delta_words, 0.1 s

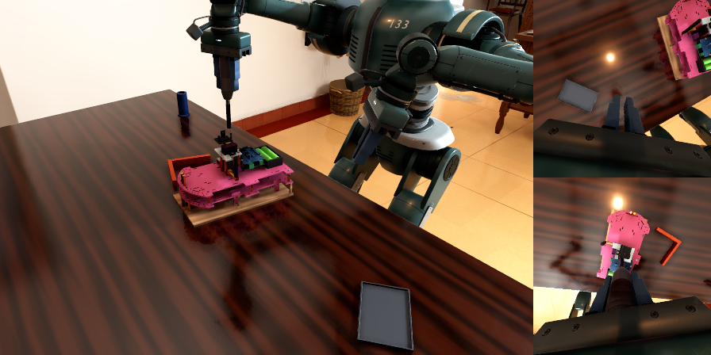R -93 318 970, 0 100 -1, -85 0 53, 31. L 181 376 711, -34 94 1, 3 0 100, 9. Base. Camera 634, 0 51 86, 100 0 0

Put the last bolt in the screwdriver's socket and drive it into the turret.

R down 6 near 1 close 31 L right 0 open 1
